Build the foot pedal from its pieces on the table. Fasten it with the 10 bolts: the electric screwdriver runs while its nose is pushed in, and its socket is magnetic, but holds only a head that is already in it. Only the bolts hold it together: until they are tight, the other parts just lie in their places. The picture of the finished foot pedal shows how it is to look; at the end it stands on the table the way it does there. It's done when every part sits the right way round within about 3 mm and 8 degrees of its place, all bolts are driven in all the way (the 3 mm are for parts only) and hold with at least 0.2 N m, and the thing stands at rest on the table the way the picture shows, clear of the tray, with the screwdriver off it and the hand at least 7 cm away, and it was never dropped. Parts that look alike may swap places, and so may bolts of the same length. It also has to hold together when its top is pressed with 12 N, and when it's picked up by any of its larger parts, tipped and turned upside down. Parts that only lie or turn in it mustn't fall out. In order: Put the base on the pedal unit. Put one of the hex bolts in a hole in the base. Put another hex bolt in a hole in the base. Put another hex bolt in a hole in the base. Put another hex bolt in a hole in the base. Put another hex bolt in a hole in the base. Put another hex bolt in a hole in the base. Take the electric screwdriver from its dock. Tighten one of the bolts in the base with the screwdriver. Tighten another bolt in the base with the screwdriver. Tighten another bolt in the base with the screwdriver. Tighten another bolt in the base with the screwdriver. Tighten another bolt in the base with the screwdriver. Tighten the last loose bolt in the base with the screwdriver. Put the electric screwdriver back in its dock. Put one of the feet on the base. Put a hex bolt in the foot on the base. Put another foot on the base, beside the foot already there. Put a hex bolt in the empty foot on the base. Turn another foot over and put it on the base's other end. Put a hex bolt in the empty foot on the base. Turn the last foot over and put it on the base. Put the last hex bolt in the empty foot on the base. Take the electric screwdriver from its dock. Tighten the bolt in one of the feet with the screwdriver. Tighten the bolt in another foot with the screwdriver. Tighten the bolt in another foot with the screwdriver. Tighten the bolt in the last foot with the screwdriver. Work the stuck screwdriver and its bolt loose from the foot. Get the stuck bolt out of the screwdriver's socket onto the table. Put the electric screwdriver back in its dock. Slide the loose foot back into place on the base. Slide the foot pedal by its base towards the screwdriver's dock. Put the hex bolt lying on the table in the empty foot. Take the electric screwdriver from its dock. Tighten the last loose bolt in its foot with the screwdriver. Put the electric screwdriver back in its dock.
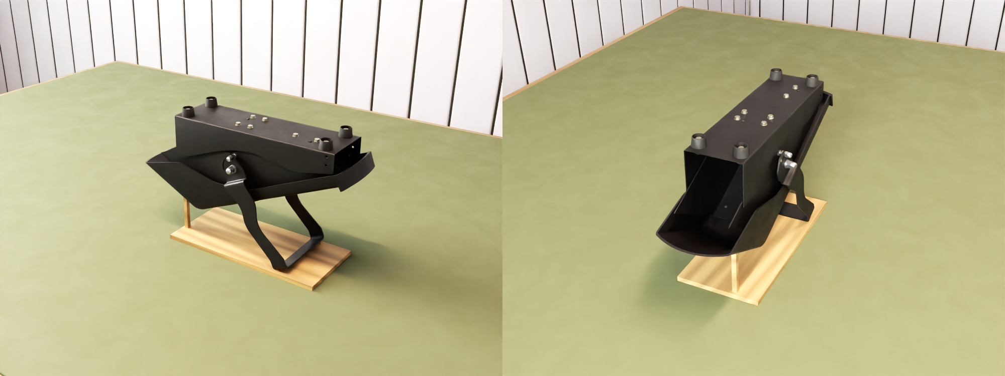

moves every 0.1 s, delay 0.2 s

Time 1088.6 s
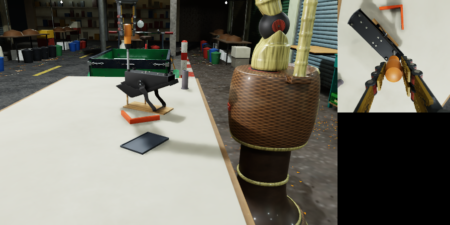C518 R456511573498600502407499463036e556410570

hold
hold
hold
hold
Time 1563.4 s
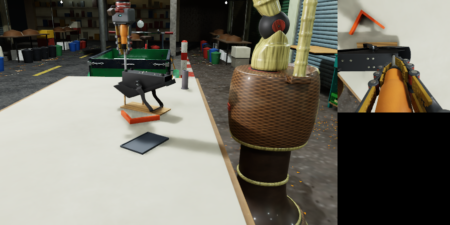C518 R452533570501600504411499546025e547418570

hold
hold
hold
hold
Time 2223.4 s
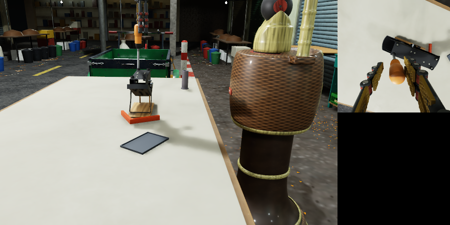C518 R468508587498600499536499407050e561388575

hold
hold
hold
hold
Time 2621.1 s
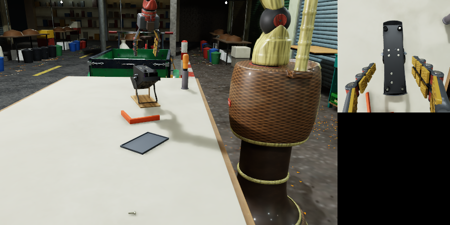C518 R470535591491595531595499532086e561402569

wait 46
B500503500
B500510500
B500521500
B500533500
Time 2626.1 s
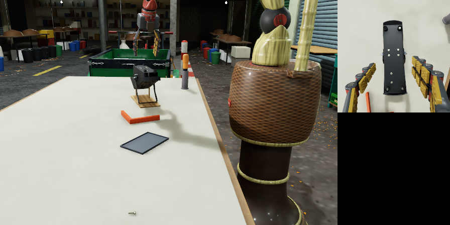C518 R470535591491595531595499532086e561402568

B500545500
B500554499
B500561499
B500565500
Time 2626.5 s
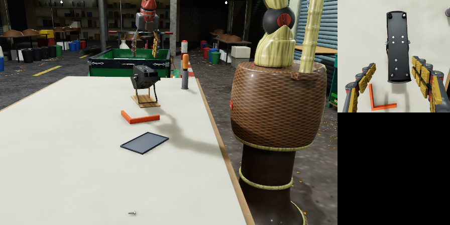C518 R470535577491595530595499532086e561402556

B500568500
B500568500
B500566499
B500562500
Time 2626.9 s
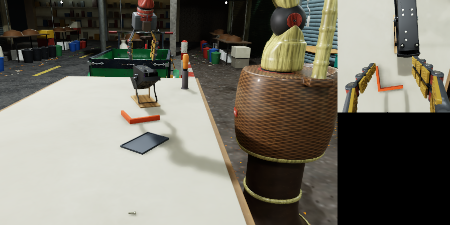C518 R469535551491595531595499532086e559402531

B500555500
B500546500
B500536500
B500525500
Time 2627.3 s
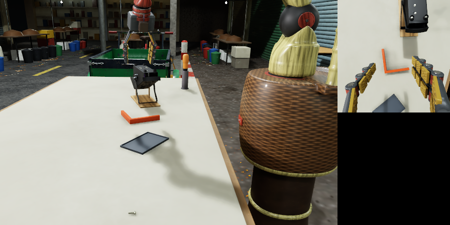C518 R467535527491595531595499532086e558402507

B500512500
hold
hold
hold
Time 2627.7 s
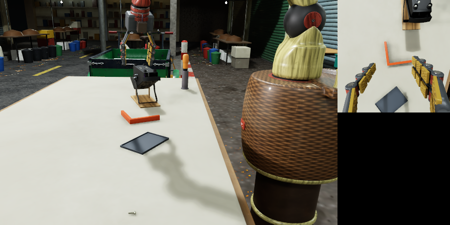C518 R467535518491595531595499532086e558402496

hold
hold
hold
hold
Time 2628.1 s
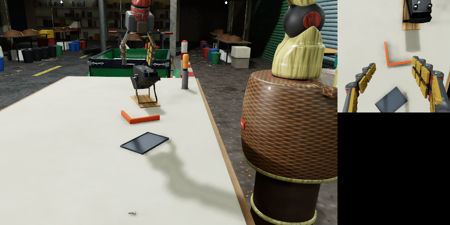C518 R467535519491595531595499532086e558402496

hold
hold
hold
hold
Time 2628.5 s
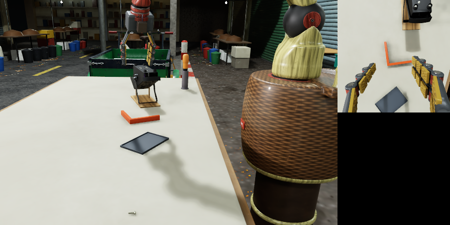C518 R467535519491595531595499532086e558402496

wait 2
R502497497500499500500
R503495491499498500460
R505495479498495500460
R506497469498493499460
R508502458498490499500
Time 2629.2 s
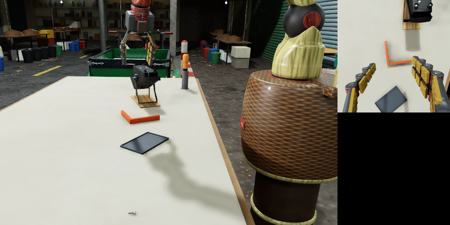C518 R467535517491595530594499533086e558402495

R509506452497489498460
R509509449496488498460
R508508447496487498460
R508507446496487498460
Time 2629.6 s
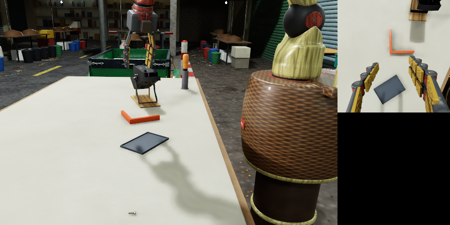C518 R470536501489596527590498544067e561400490

R508507445496487498463
R508509445495487498500
R508511446495487497500
R507513448496487497500
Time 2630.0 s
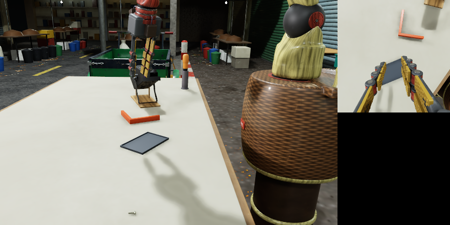C518 R473539479487597521580498559032e561401483

R506514449497487497500
R507516449496488497500
R508516448496487497500
R508517448496487497500
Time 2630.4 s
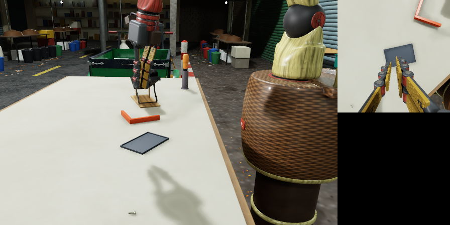C518 R475545457488598515569498573012e559404475

R506518447497487497500
R505519447497487497500
R505521448497487497500
R506521450497487497500
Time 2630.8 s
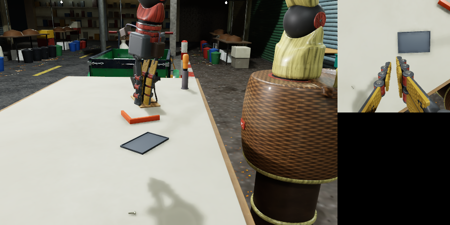C518 R478552436490599509555498584012e555409466

R507522451497487497500
R506522451497488497500
R505524451497488497500
R504524451497487497500
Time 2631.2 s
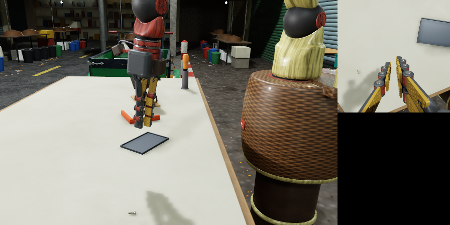C518 R480561415493600506539497592012e551417454

R505525451498487496500
R505524452498487497500
R505524454498488497500
R505523460498490497500
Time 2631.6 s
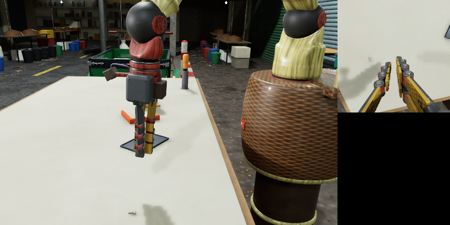C518 R482571395498600503523497597012e546428443

R504522467498492498500
R502519478498494499500
R500514488
R499507496499499500500
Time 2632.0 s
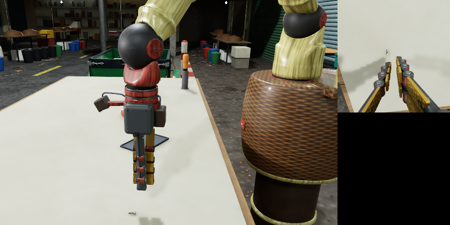C518 R484582378502600502509498600012e543440432

hold
hold
hold
hold
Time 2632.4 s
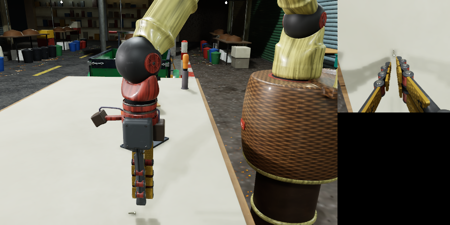C518 R484586374503600502505498600012e542444430

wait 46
R500500501500499500500
R497507501500498500500
R494512501500498500500
R494513502500498500500
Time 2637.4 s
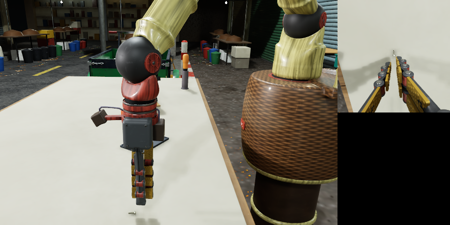C518 R484586374502600501505499600012e542444430

R496509502
R500507502
R502505502
R502505501
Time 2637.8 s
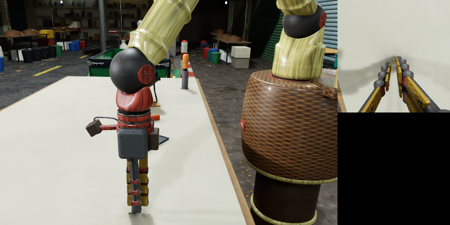C518 R481591375503600502503498600012e539449429

R501505501
R501504501
R501502501
R501500501
